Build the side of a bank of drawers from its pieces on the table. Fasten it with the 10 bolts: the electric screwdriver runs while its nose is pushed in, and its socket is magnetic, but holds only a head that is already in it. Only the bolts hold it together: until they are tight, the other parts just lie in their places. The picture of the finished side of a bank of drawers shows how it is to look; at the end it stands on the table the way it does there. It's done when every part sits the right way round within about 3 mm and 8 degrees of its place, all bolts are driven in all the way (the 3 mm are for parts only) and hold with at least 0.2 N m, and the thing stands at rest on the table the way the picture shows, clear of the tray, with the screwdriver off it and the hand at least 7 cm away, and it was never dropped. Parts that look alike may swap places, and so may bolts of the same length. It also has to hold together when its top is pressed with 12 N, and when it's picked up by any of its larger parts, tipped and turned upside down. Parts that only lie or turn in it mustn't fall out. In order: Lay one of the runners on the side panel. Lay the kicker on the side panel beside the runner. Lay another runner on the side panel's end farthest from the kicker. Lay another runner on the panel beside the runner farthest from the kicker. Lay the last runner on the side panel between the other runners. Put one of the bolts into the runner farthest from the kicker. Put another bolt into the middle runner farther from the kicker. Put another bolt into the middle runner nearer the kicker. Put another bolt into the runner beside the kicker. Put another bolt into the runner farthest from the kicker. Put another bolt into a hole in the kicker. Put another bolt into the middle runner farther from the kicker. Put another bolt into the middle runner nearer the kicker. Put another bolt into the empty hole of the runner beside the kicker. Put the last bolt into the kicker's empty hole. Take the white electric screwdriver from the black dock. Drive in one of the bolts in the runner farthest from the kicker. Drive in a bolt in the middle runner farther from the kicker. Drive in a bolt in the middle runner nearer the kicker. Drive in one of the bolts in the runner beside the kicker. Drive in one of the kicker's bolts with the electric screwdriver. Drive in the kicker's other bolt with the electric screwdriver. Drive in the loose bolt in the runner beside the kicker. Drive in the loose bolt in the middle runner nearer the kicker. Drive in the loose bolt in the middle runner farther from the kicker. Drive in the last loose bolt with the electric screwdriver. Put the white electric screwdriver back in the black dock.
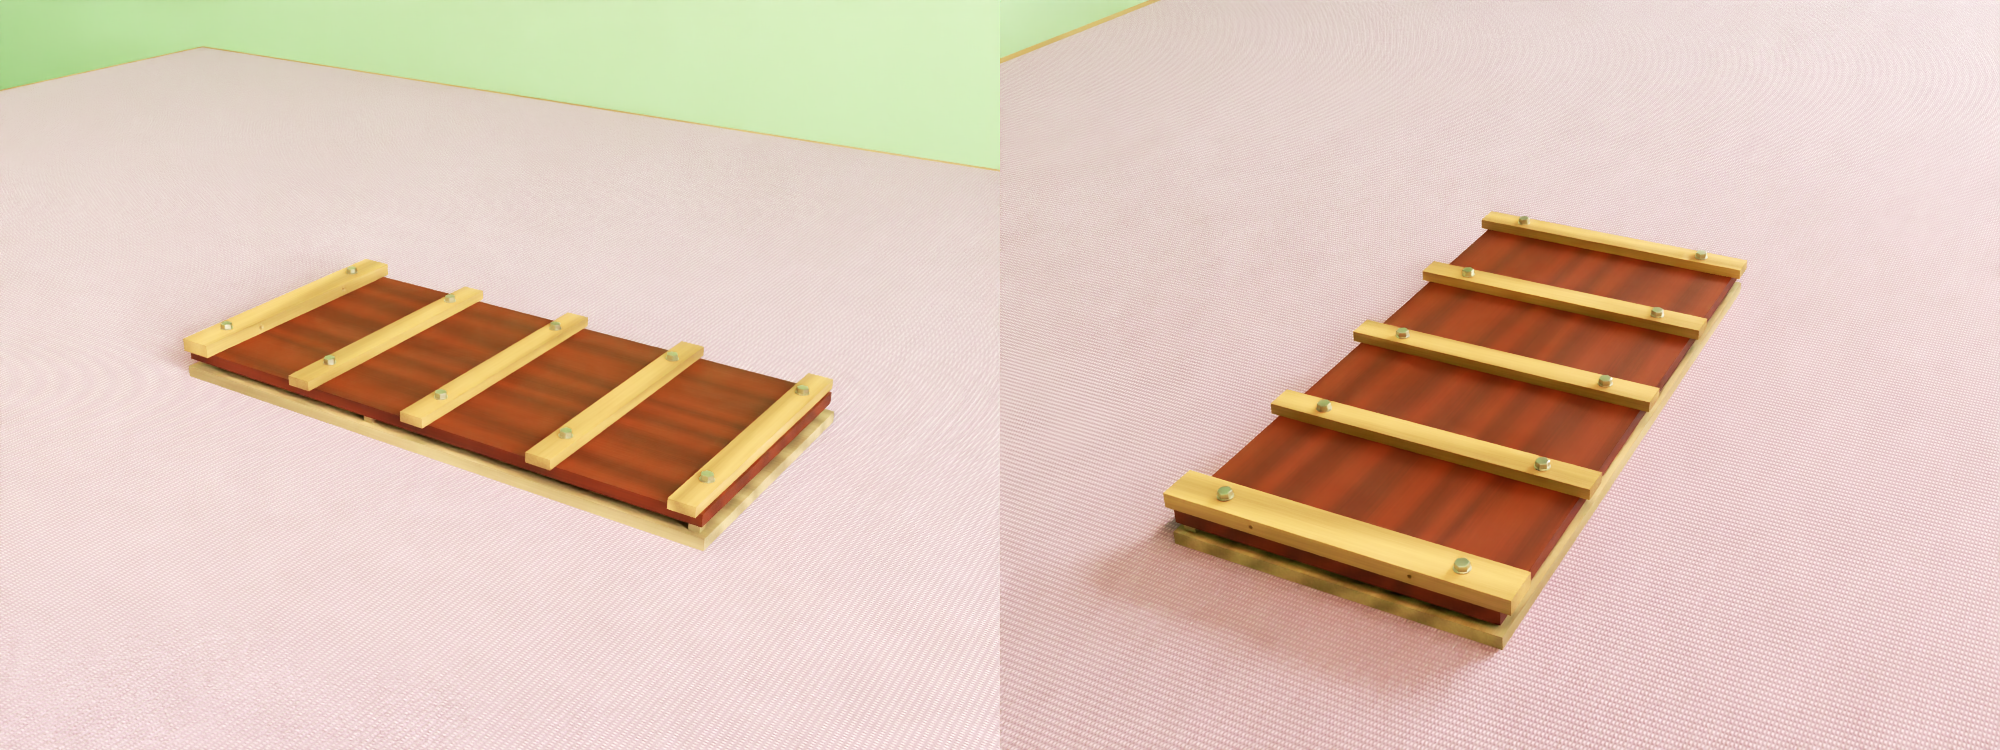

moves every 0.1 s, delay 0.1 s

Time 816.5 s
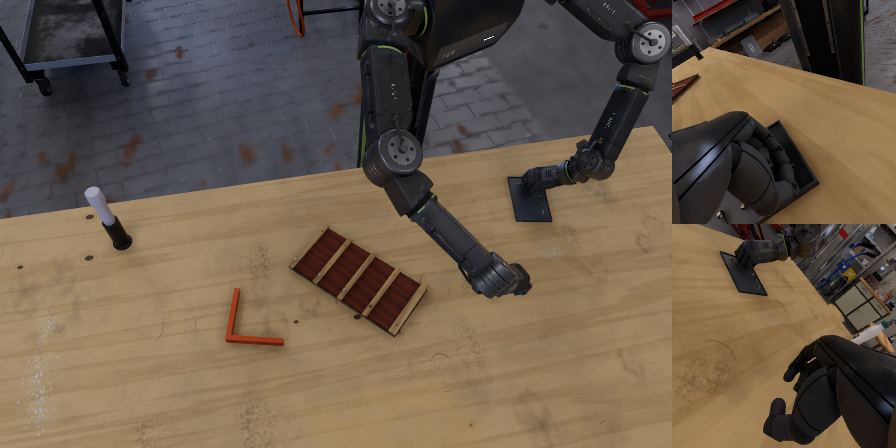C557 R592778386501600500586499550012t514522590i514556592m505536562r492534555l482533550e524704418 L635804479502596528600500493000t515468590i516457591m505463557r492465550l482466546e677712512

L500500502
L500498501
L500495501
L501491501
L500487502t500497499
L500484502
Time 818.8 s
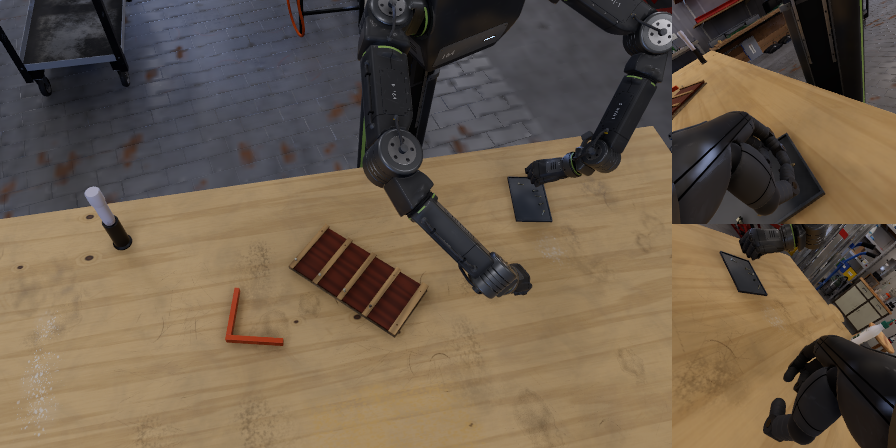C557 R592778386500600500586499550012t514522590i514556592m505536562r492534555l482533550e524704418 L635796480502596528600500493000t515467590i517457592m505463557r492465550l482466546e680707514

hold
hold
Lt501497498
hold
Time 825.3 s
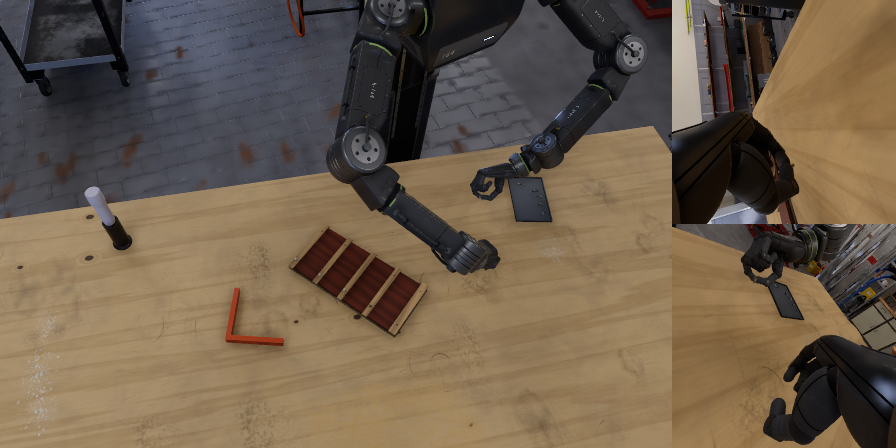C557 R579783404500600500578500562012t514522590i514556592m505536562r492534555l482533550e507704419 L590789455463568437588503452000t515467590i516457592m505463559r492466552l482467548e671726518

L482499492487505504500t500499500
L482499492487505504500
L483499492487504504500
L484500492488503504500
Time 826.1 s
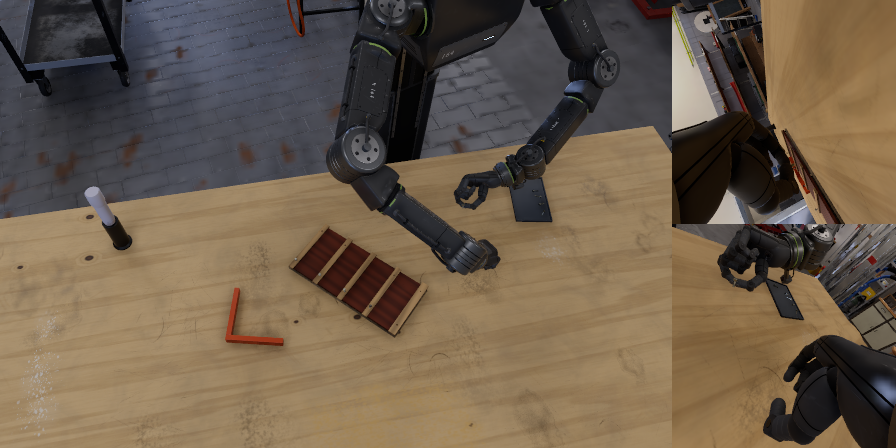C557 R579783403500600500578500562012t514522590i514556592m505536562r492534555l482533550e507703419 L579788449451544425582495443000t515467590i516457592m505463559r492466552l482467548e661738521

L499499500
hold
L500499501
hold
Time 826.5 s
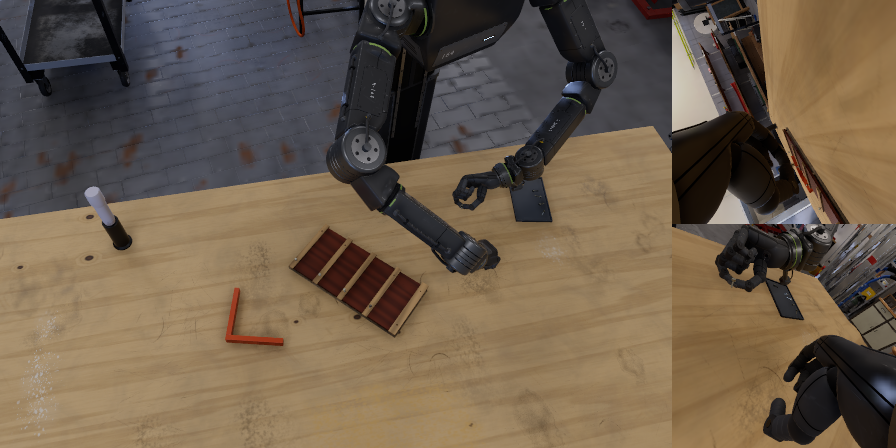C557 R579783403500600500578499562012t514522590i514556592m505536562r492534555l482533550e507703419 L578788448450542424582495443000t515467590i516457592m505463559r492466552l482467548e660739521

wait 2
B499497497
B498488491
B496476482
R496500500500500499500 B493465472
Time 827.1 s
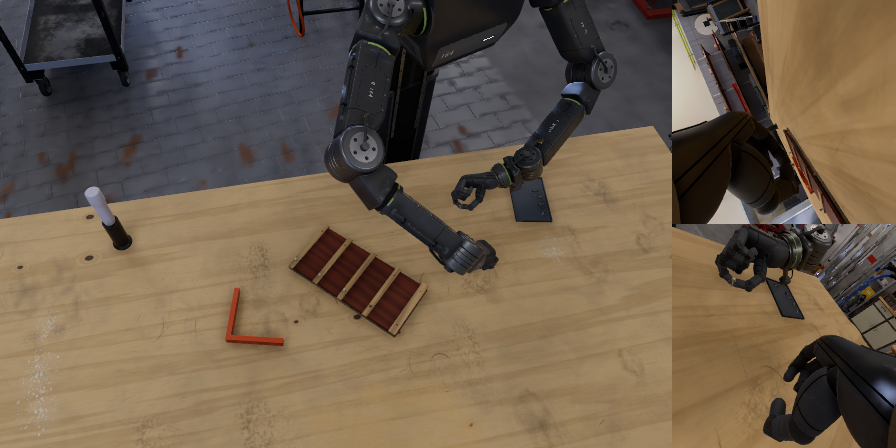C557 R576783403500600500579500561012t514522590i514556592m505536562r492534555l482533550e504703419 L576788448449542425582495442000t515467590i516457592m505463559r492466552l482467548e658739519

B490455464
B489448459
B488443455
B487441452
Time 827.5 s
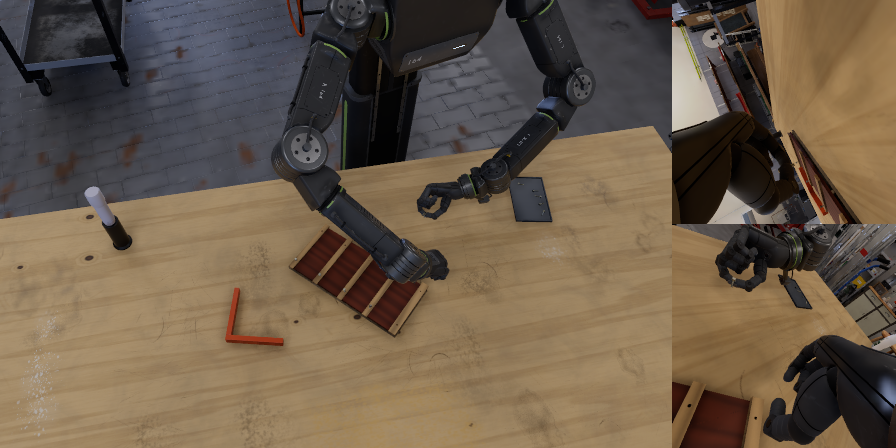C557 R545783396501600500585499553012t514522590i514556592m505536562r492534555l482533550e475704420 L549788441442542430575495435000t515467590i516457592m505463559r492466552l482467548e639739504

B487440452
B488443455
B489448459
B490456465
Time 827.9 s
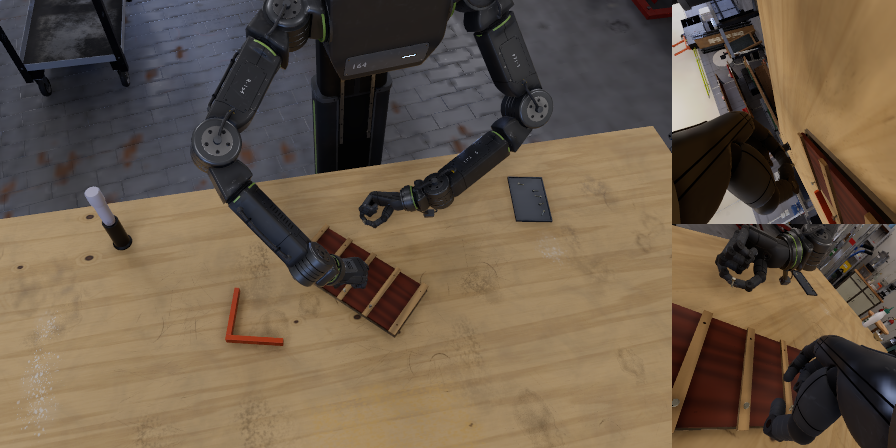C557 R501783392501600500591499541012t514522590i514556592m505536562r492534555l482533550e435704426 L511788436433543439566495425000t515467590i516457592m505463559r492466552l482467548e609739486

B493465472
B495476481
B498488491
hold
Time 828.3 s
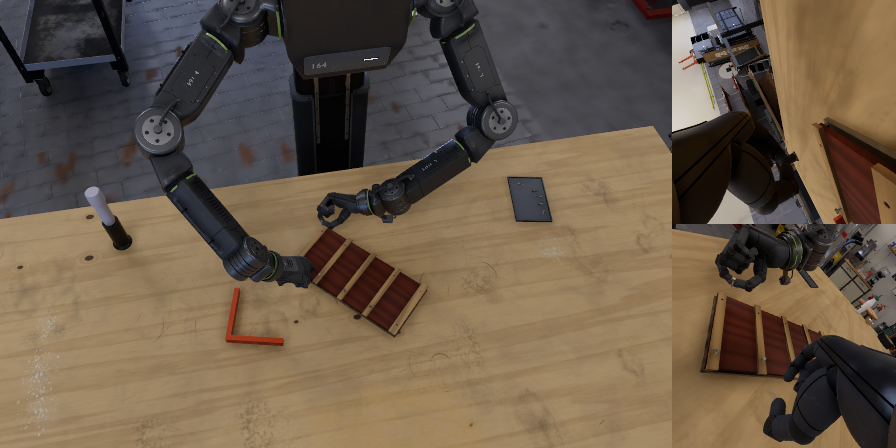C557 R473783393501600500595499533012t514522590i514556592m505536562r492534555l482533550e411704432 L487788436428543445559495419000t515467590i516457592m505463559r492466552l482467548e590739477

hold
hold
R498499501
hold
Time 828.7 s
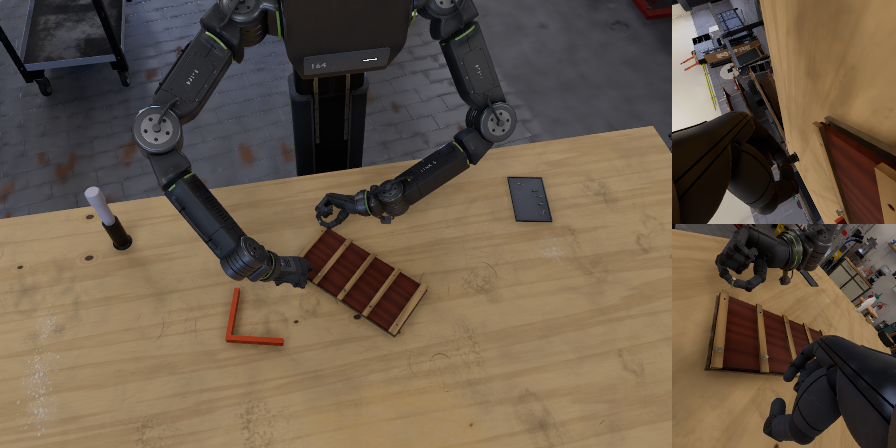C557 R474783393500600500595500532012t514522590i514556592m505536562r492534555l482533550e410704432 L488788436428542445559495419000t515467590i516457592m505463559r492466552l482467548e589739477

hold
hold
hold
hold
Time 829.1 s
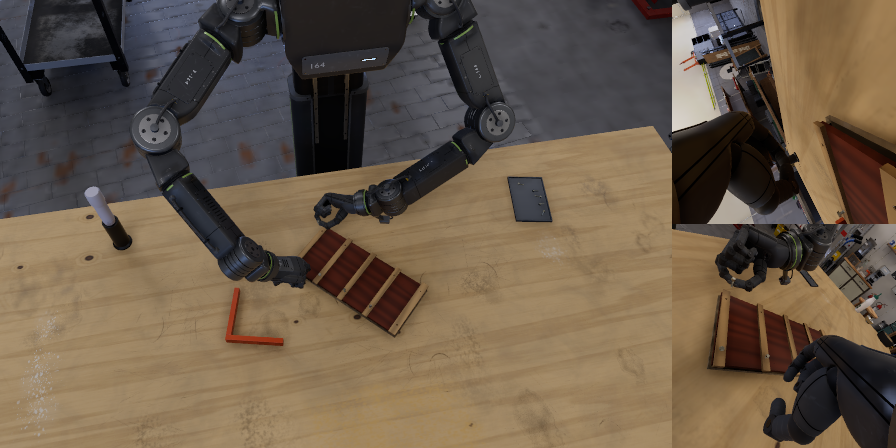C557 R473783393501600500595499532012t514522590i514556592m505536562r492534555l482533550e410704432 L487788436428543445559495419000t515467590i516457592m505463559r492466552l482467548e589739477

hold
hold
hold
hold
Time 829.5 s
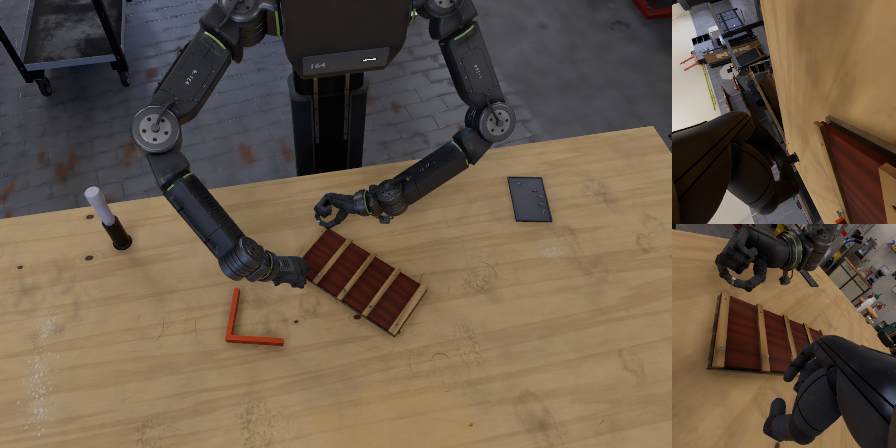C557 R473783393501600500595499532012t514522590i514556592m505536562r492534555l482533550e410704432 L487788436428542445559495419000t515467590i516457592m505463559r492466552l482467548e589739477

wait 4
L502501502
L504503503
L505507504
L504510504
L502512504
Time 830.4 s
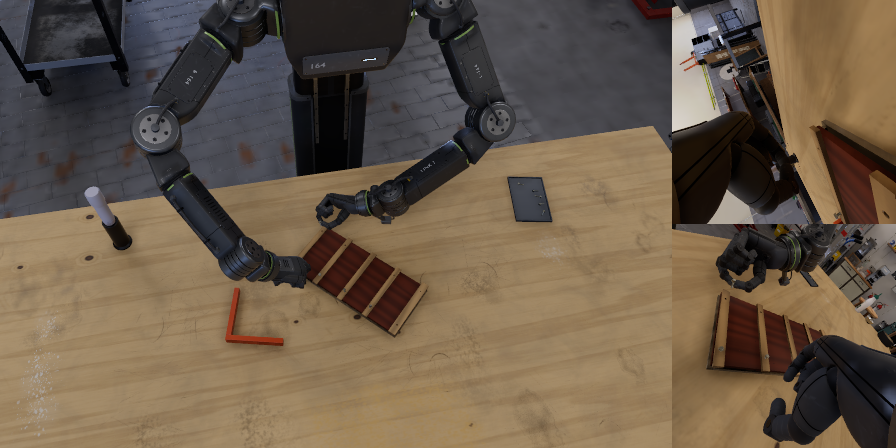C557 R473783393501600500595499532012t514522590i514556592m505536562r492534555l482533550e410704432 L488790436428542445559495419000t515467590i516457592m505463559r492466552l482467548e589739478

L500512502
L500511501
L500509500
L501505501
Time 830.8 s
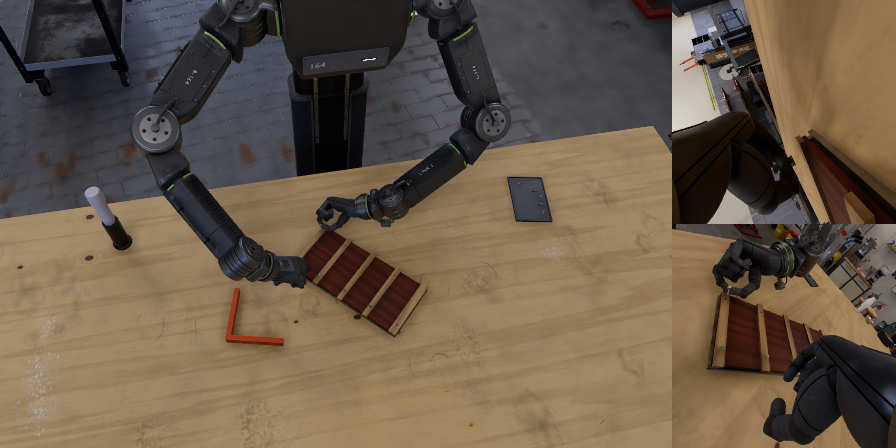C557 R473783393501600500595499532012t514522590i514556592m505536562r492534555l482533550e410704432 L488794437428542445559495419000t515467590i516457592m505463559r492466552l482467548e587741479

L501502501
hold
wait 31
Lt499499500
hold
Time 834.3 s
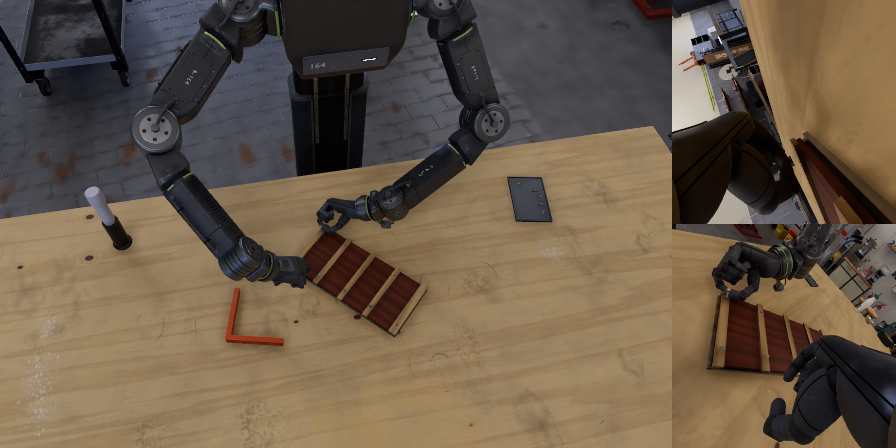C557 R473783393501600500595499532012t514522590i514556592m505536562r492534555l482533550e410704432 L488795437428542445559495419000t515467590i516457592m505463559r492466552l482467548e587742480

hold
Lt500499499
hold
hold
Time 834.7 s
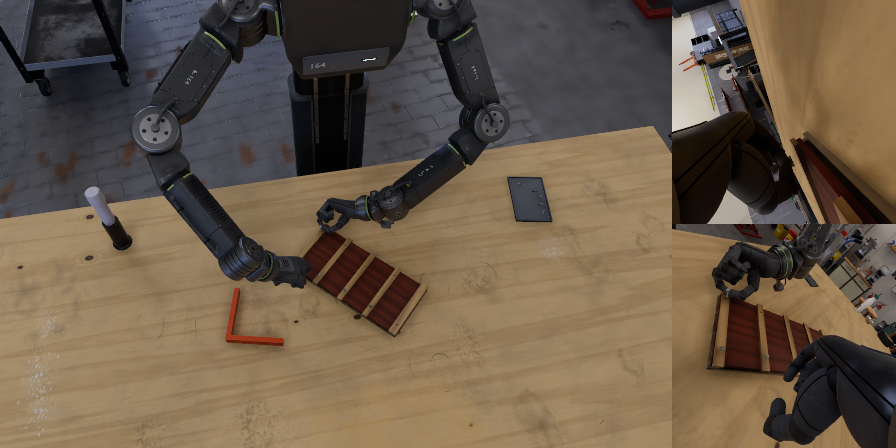C557 R473783393501600500595499532012t514522590i514556592m505536562r492534555l482533550e410704432 L488795437428542445559495419000t514467591i516457592m505463559r492466552l482467548e587742480

hold
hold
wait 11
R500500501 L500500501t501499500
R500502501 L500503501
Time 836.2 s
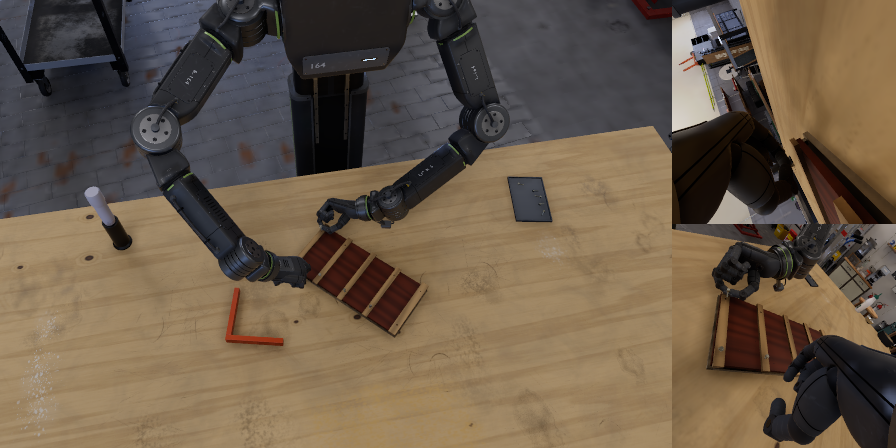C557 R473783393501600500595499532012t514522590i514556592m505536562r492534555l482533550e410704432 L488795437428542445559495419000t514467590i516457592m505463559r492466552l482467548e587742480

R501504501 L500504501
Le500504499
hold
hold
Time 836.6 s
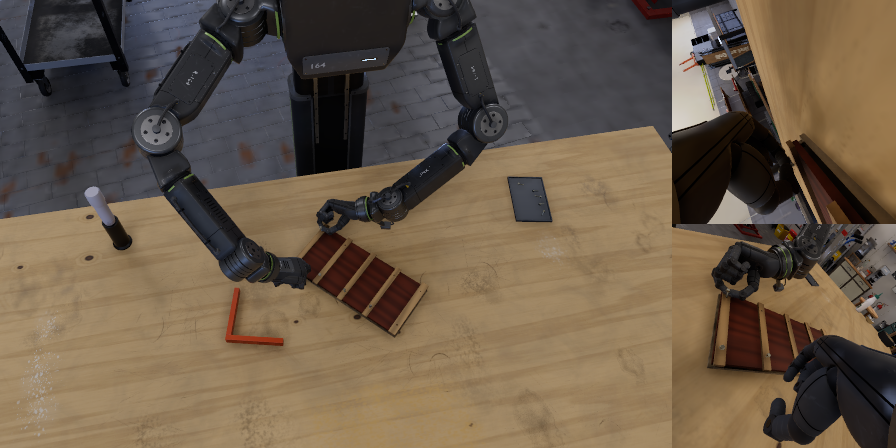C557 R473784393501600500595499532012t514522590i514556592m505536562r492534555l482533550e411704432 L488796437428542445559495419000t515467591i516457592m505463559r492466552l482467548e586743480

hold
hold
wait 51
B501501499
hold
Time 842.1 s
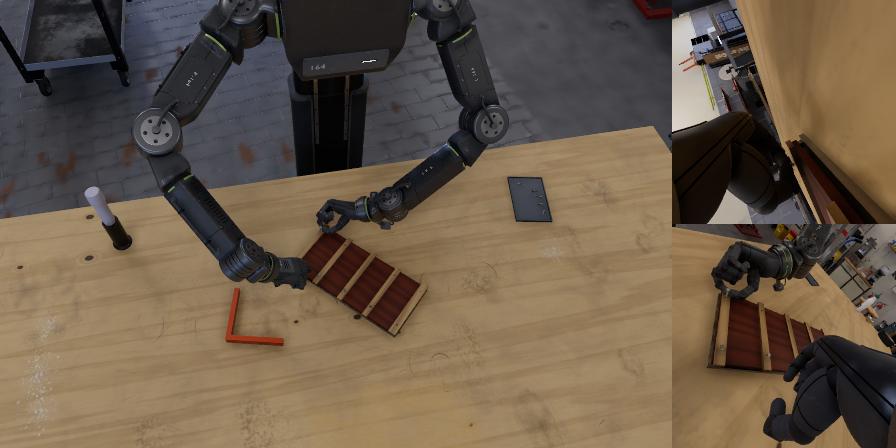C557 R473784393501600500595499532012t514522590i514556592m505536562r492534555l482533550e410705432 L488796437428542445559495419000t515467591i516457592m505463559r492466552l482467548e586743480

hold
hold
hold
hold
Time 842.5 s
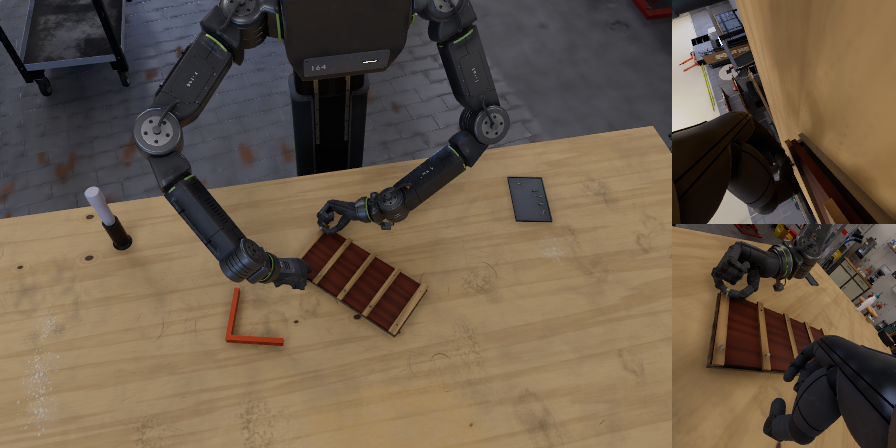C557 R473785393501600500595499532012t514522590i514556592m505536562r492534555l482533550e410705432 L488796436428542445558495419000t515467591i516457592m505463559r492466552l482467548e587743479

R500499501
hold
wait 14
Lt500498499
hold
